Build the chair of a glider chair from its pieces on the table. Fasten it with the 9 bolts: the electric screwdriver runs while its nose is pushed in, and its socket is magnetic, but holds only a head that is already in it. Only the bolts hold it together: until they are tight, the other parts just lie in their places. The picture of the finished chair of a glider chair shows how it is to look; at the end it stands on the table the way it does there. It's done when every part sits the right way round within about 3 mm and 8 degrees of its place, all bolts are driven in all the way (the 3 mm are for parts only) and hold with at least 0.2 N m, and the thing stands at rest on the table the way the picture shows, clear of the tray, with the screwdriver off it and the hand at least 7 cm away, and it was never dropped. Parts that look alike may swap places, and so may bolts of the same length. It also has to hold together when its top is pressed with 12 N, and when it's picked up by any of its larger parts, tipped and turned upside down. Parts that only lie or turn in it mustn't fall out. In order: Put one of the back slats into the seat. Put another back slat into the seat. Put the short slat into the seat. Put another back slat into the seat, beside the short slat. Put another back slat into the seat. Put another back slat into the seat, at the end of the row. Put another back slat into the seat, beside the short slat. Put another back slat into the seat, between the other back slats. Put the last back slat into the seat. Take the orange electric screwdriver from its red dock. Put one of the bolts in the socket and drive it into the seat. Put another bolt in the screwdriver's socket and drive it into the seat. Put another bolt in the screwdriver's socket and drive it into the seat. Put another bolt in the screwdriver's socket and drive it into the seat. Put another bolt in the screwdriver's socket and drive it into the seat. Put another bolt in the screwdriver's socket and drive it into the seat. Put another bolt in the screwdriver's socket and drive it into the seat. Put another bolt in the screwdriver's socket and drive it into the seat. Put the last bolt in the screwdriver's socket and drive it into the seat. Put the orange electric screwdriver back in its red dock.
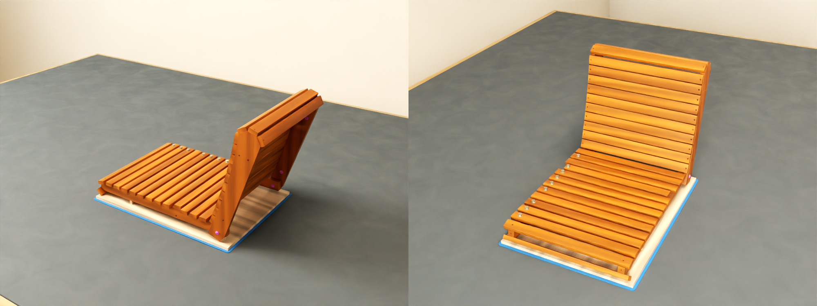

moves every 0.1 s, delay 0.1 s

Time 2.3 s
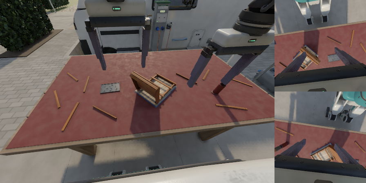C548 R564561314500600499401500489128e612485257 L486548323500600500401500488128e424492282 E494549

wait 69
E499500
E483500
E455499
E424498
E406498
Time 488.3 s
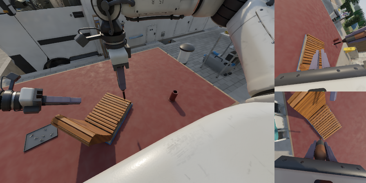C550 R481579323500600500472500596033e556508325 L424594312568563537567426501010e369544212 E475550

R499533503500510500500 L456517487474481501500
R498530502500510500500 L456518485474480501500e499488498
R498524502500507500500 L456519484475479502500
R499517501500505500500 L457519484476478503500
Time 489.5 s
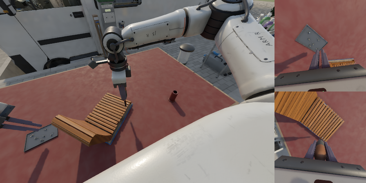C550 R480596324500600500487500599033e554515327 L372620288531594512508485599010e368537210 E475550

L485525479489480506500
L491521483492485505500
L496514490496492503500
L499507496499497501500
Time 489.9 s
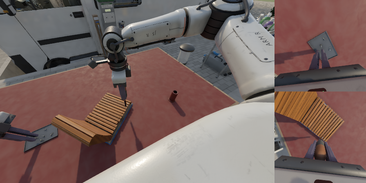C550 R480596324500600500487500599033e554515327 L366630280521598504481500598010e368538208 E475550

L500503498
hold
hold
hold
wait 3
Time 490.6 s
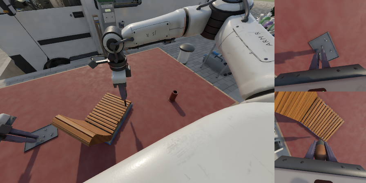C550 R480596324500600500487500599033e554515327 L366631279521598504481500598010e368538208 E475550

hold
hold
hold
hold
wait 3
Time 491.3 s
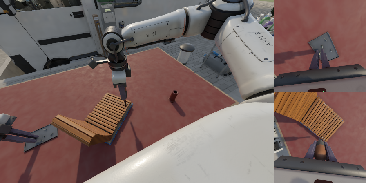C550 R480596324500600500487500599033e554515327 L366631279521598504481500598010e368538208 E475550

hold
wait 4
R499501500
R496505501
R495507501
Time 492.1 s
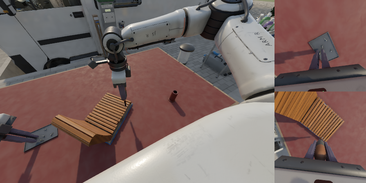C550 R479597324500600500487500599033e553516327 L366631279521598504481500598010e368538208 E475550

R497506500
R499503500
R500502500
R501502500
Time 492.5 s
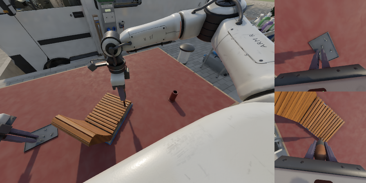C550 R479599325500600500487500599033e552517327 L366631279521598504481500598010e368538208 E475550

R501503500
R500502500
hold
hold
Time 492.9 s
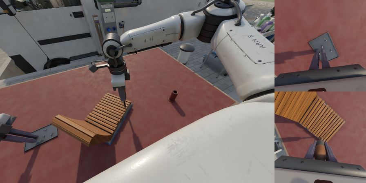C550 R479600324500600500487500599033e552518328 L366631279521598504481500598010e368538208 E475550

hold
hold
hold
hold
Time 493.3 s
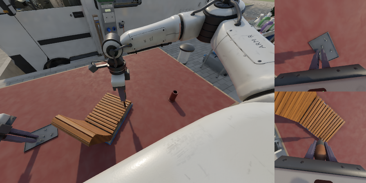C550 R479600324500600500487500599033e552518328 L366631279521598504481500598010e368538208 E475550

hold
hold
R500500500
R501502500
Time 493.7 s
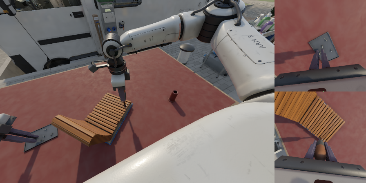C550 R479601325500600500487500599033e552518328 L366631279521598504481500598010e368538208 E475550

R501504501
R501504501
R501505501
R502506501
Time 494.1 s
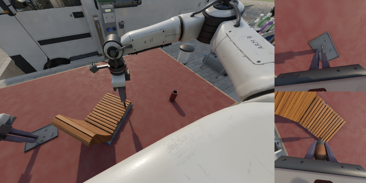C550 R479602325499600499487501599033e552519328 L366631279521598504481500598010e368538208 E475550

R502506501
hold
hold
hold
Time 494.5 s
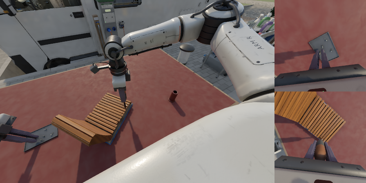C550 R479602325499600499487501599033e552519328 L366631279521598504481500598010e368538208 E475550

R501505501
hold
hold
hold
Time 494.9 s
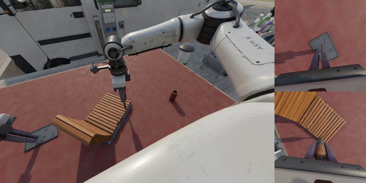C550 R479602325499600499487501599033e552519328 L366631279521598504481500598010e368538208 E475550

R501505500
hold
R500505499
hold
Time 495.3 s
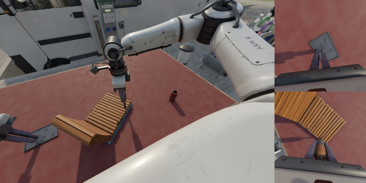C550 R479603325500600500487500599033e552519328 L366631279521598504481500598010e368538208 E475550

hold
R501504501
hold
R502505501
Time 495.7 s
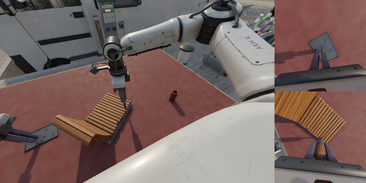C550 R479603325500600500487500599033e552519328 L366631279521598504481500598010e368538208 E475550

hold
R501505500
hold
hold
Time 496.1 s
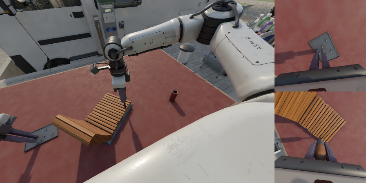C550 R479603325499600500487500599033e552519328 L366631279521598504481500598010e368538208 E475550

hold
hold
hold
hold
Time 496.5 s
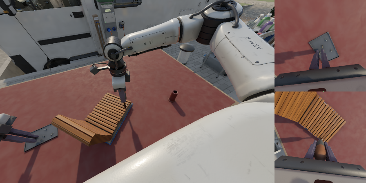C550 R479603325500600500487500599033e552519328 L366631279521598504481500598010e368538208 E475550

hold
hold
hold
hold
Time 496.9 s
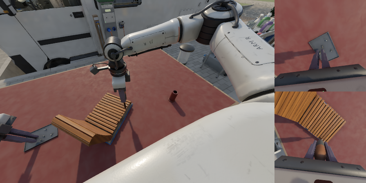C550 R479603325500600500487500599033e552519328 L366631279521598504481500598010e368538208 E475550

hold
hold
hold
R501505499
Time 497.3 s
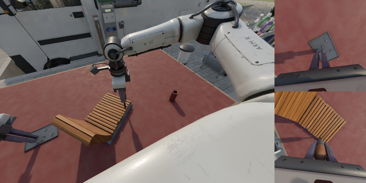C550 R479603325500600500487500599033e552519328 L366631279521598504481500598010e368538208 E475550

R501506499
R501506499
hold
R501506500
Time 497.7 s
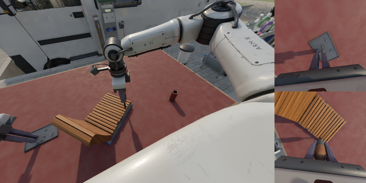C550 R479603325500600500487500599033e552519328 L366631279521598504481500598010e368538208 E475550

hold
hold
hold
hold
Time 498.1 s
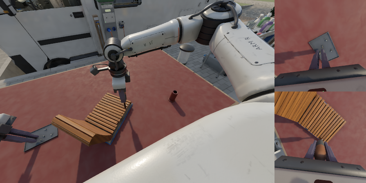C550 R479604325500600500487500599033e552519328 L366631279521598504481500598010e368538208 E475550

hold
hold
hold
hold
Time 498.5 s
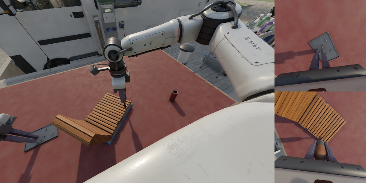C550 R479604325500600500487500599033e552519328 L366631279521598504481500598010e368538208 E475550

hold
hold
hold
hold
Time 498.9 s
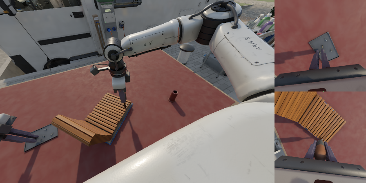C550 R479604325500600500487500599033e552519328 L366631279521598504481500598010e368538208 E475550

hold
hold
hold
hold
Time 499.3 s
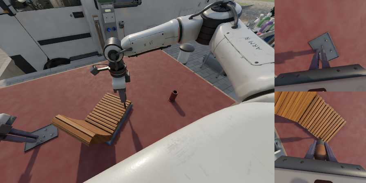C550 R479604325500600500487500599033e552519328 L366631279521598504481500598010e368538208 E475550

hold
hold
hold
hold
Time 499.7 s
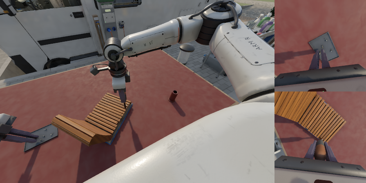C550 R479604325500600500487500599033e552519328 L366631279521598504481500598010e368538208 E475550

hold
hold
hold
hold
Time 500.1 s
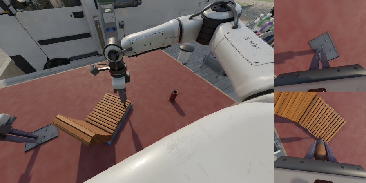C550 R479604325500600500487500599033e552519328 L366631279521598504481500598010e368538208 E475550

hold
hold
hold
hold
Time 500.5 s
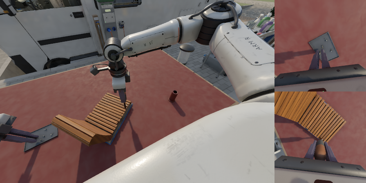C550 R479604325500600500487500599033e552519328 L366631279521598504481500598010e368538208 E475550

hold
hold
hold
hold
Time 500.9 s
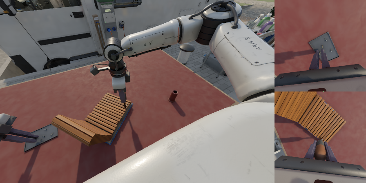C550 R479604325500600500487500599033e552519328 L366631279521598504481500598010e368538208 E475550

hold
hold
hold
hold
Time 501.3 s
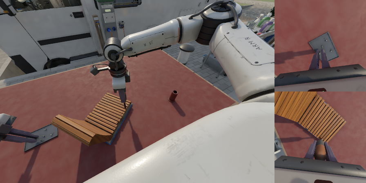C550 R479604325500600500487500599033e552519328 L366631279521598504481500598010e368538208 E475550

hold
hold
hold
hold
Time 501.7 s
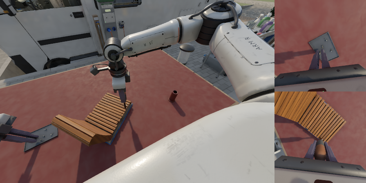C550 R479604325500600500487500599033e552519328 L366631279521598504481500598010e368538208 E475550

hold
hold
hold
hold
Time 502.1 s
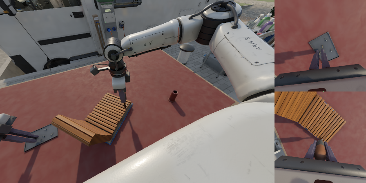C550 R479604325500600500487500599033e552519328 L366631279521598504481500598010e368538208 E475550

hold
hold
hold
hold
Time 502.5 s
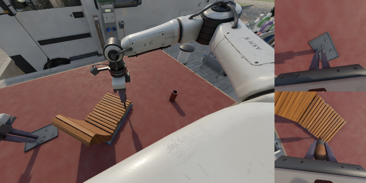C550 R479604325500600500487500599033e552519328 L366631279521598504481500598010e368538208 E475550

hold
hold
hold
hold
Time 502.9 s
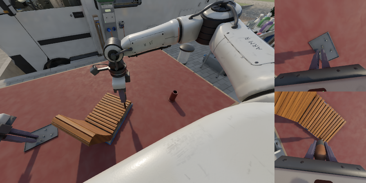C550 R479604325500600500487500599033e552519328 L366631279521598504481500598010e368538208 E475550

hold
hold
hold
hold
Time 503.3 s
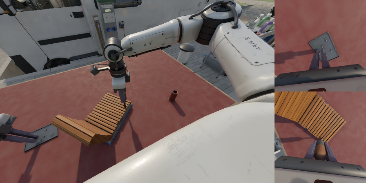C550 R479604325500600500487500599033e552519328 L366631279521598504481500598010e368538208 E475550

hold
hold
hold
hold
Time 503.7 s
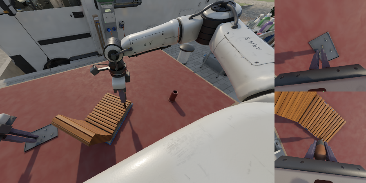C550 R479604325500600500487500599033e552519328 L366631279521598504481500598010e368538208 E475550

hold
hold
hold
hold
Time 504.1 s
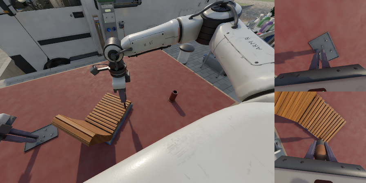C550 R479604325500600500487500599033e552519328 L366631279521598504481500598010e368538208 E475550

hold
hold
hold
hold
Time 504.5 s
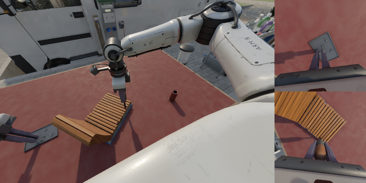C550 R479604325500600500487500599033e552519328 L366631279521598504481500598010e368538208 E475550

hold
hold
hold
R501504500 L500501501499500500503
